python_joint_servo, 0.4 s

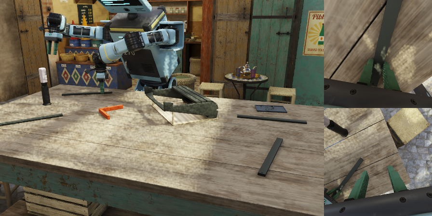R joints 126 71 -78 115 89 -95 43, 485 -371 255, 26 0 -96, 0 -100 0, 44. L joints 120 -3 -111 99 88 -69 50, 373 -78 19, 0 0 -100, -78 -63 0, 22. Torso joints 375. Base. Camera 1716 1167 498, -81 -49 -32, -51 86 -1
right.servo_j([2.200, 1.245, -1.360, 2.004, 1.556, -1.657, 0.755])
right.gripper.move(0.044)
left.servo_j([2.096, -0.049, -1.940, 1.720, 1.531, -1.204, 0.877])
left.gripper.move(0.022)
torso.move(0.375)
base.move(0.000, 0.000, 0.000)

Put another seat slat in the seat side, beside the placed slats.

right.servo_j([2.190, 1.246, -1.366, 2.006, 1.550, -1.648, 0.755])
left.servo_j([2.135, -0.006, -1.922, 1.770, 1.560, -1.217, 0.845])
left.gripper.move(0.000)
torso.move(0.378)
